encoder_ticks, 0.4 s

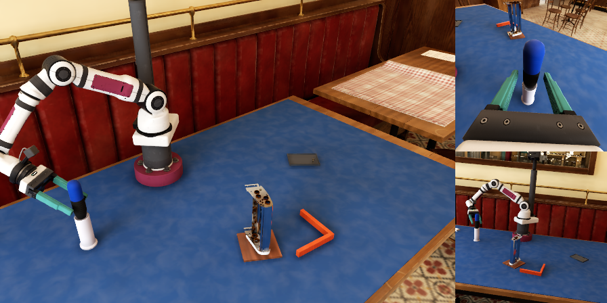R joints 136 54 84 11 111 -3, -123 -364 147, 88 -15 -45, -17 -99 0, 55. Camera 354 -1134 804, -8 85 -52, 100 9 0
3593,2658,3007,2169,3312,2012,55

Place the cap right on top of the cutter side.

3632,2672,2923,2089,3413,1987,55
